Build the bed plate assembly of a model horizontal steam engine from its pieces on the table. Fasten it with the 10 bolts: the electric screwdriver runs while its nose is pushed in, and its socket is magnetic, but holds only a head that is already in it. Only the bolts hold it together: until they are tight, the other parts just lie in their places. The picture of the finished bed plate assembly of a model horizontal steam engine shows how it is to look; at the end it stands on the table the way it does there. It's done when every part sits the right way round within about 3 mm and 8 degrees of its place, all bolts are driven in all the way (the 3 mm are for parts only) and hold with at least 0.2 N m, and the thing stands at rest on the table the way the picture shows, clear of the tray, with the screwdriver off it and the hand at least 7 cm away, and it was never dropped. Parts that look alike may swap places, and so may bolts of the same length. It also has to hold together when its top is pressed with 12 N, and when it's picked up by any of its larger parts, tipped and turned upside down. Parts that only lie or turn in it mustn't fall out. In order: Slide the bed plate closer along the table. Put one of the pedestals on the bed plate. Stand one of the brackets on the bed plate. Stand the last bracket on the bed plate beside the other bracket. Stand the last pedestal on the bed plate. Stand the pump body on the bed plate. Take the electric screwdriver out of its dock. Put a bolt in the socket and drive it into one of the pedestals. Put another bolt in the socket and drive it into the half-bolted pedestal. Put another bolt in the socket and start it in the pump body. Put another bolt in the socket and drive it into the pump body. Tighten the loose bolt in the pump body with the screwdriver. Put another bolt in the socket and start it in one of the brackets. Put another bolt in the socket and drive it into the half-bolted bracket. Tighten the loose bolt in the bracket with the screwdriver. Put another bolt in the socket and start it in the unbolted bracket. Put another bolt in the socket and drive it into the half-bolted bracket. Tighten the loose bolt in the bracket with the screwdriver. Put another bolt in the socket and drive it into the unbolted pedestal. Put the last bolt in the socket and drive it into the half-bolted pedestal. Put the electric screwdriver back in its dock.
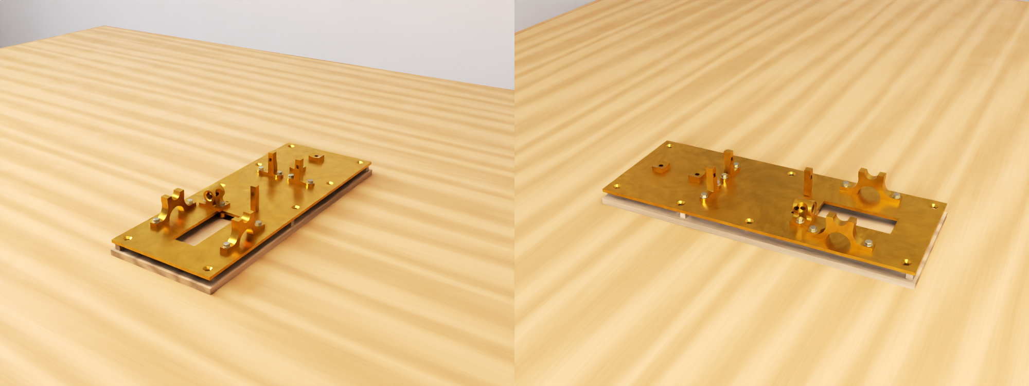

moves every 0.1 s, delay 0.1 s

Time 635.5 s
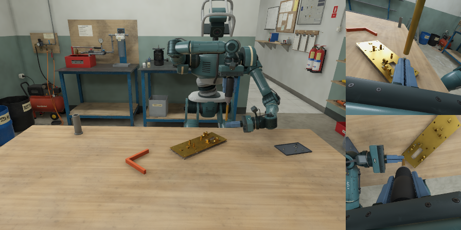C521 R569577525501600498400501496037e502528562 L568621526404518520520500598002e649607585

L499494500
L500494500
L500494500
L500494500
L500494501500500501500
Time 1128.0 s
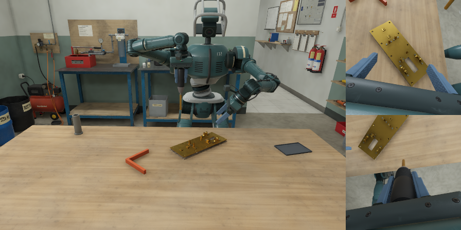C521 R509571547500600497400500496037e444529584 L553607512438577514521499598110e634575564

B499472500
B499470501
B499469501
B499467500
B499466500
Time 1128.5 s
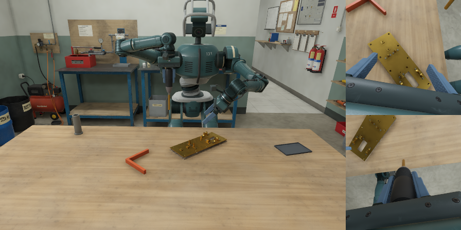C521 R491571548500600497400500496037e425529585 L535607513438577514521499598110e615575565

B498465500
B498463500
B499462500
R499499500 B499462500
B499461500
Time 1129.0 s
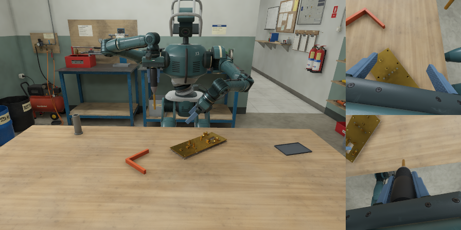C521 R470571548501600497400500496037e404529585 L514607514438577514521499598110e594575566

B498461500
B498461501
B499461501
B499461500
B499462500
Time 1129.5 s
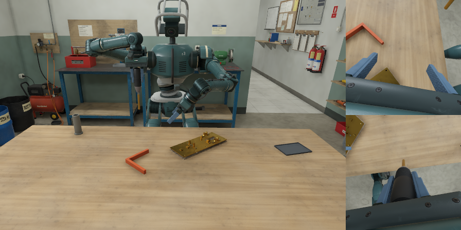C521 R451571549501600497400500495037e387529586 L495607514438577514520499598110e577575566

B499463500
B499463500
B498464500
B498466500
B499468500
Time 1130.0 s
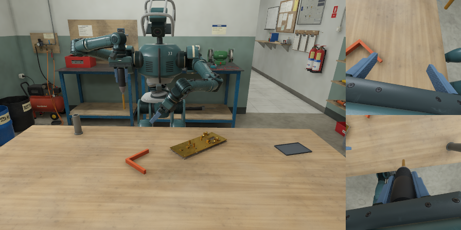C521 R429571550501600497400501495037e362529587 L473607515438577514520499598110e553575567

B499469500
B499470501
B499472501
B499475500
B499477500
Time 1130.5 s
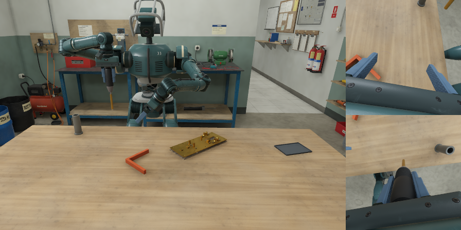C521 R413571550501600497400500495037e347529587 L457607515438577514520499598110e537575568

B499479500
B500482500
B500484500
B500487500
B499489500
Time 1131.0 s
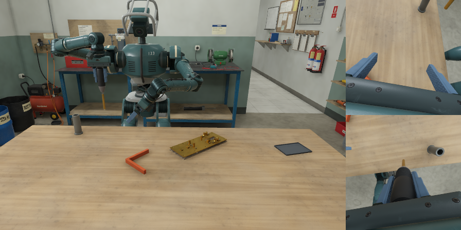C521 R403571550501600497400500495037e337529587 L447607515438577514520499598110e527575568

B499492500
B500495500
hold
hold
hold
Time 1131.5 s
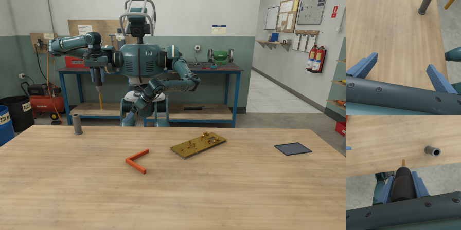C521 R401571550501600497400500495037e334529587 L445607515438577514520499598110e525575568

hold
hold
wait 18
R498499500
R490500501500501500500
R479500501
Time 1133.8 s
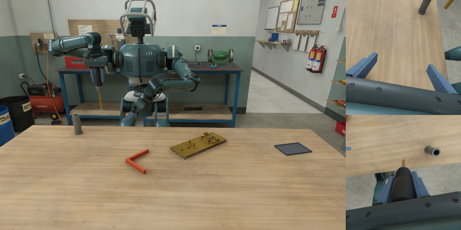C521 R400571550501600497400500495037e334529587 L445607515438577514520499598110e525575568

R468501500500502500500
R461503499500503500500
R456503500500504500500
R454502500500504500500
R457502500500503501500e484509525
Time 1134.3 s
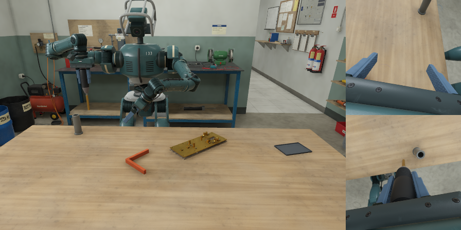C521 R377573550501600497400501502037e322537601 L445607515438577514520499598110e525575568

R463502499500503501500
R474500500
R484499500
R493499500
hold
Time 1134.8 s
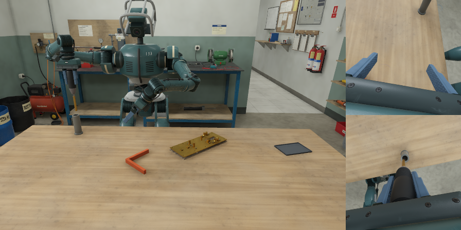C521 R364574550500600497400500504037e318540608 L445607516438577514520499598110e525575568

R501499500500501500500
hold
hold
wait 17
R499500500
R498507499
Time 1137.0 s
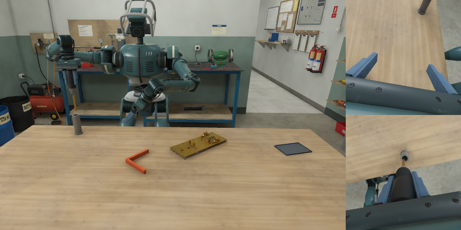C521 R365574550500600497400500505037e318540607 L445607515438577514520499598110e525575568

R497516499
R498523499
R499527499
R500529501
R500529502
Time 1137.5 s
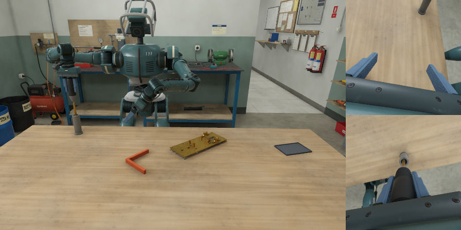C521 R364587549500600497400500505037e317544609 L445607515438577514520499598110e525575568

R499529501e498505504
R499529501
R500526501
R501522501
R501515500
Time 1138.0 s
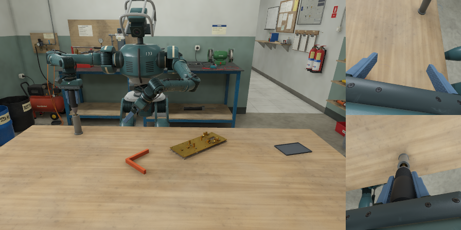C521 R364603550500600497400500505037e316548610 L445607515438577514520499598110e525575568

R500510500
R499507500
R499504500
R500501500
hold
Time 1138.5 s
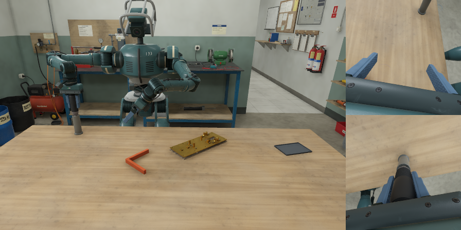C521 R363607549500600497400500505037e316549611 L445607515438577514520499598110e525575568

R500499500
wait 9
R500500500500499500519
hold
R501498500
R501490500
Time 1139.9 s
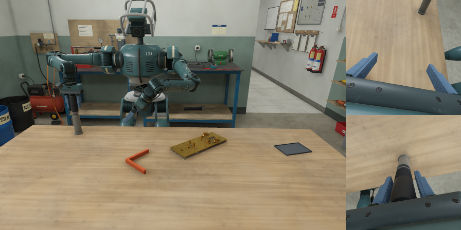C521 R363607549500600497400500504056e316549610 L445607516438577514520499598110e525575568

R501480501
R500470500
R500463500
R500462499
R500466499e503488496
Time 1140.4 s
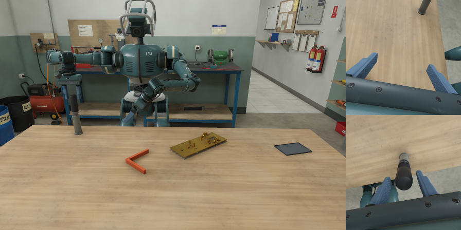C521 R364590549500600497400500504056e316545610 L445607516438577514520499598110e525575568

R500475499
R500484500
R500492500
hold
hold
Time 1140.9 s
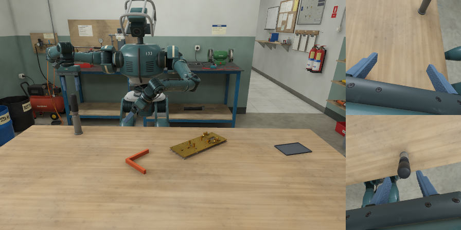C521 R364582549500600497400500504056e317542609 L445607516438577514520499598110e525575568

hold
hold
hold
hold
hold
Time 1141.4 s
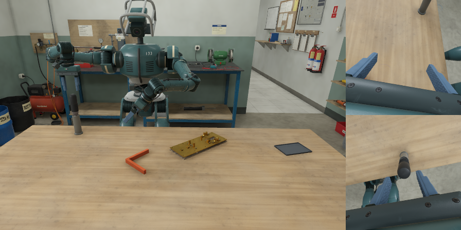C521 R364582549500600497400500504056e317542609 L445607516438577514520499598110e525575568

hold
hold
hold
hold
hold
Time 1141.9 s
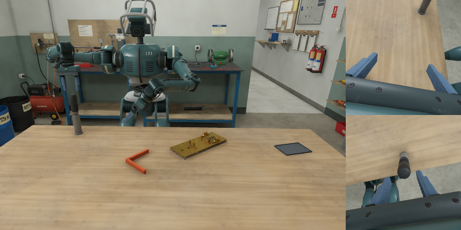C521 R364582549500600497400500504056e317542609 L445607516438577514520499598110e525575568

done
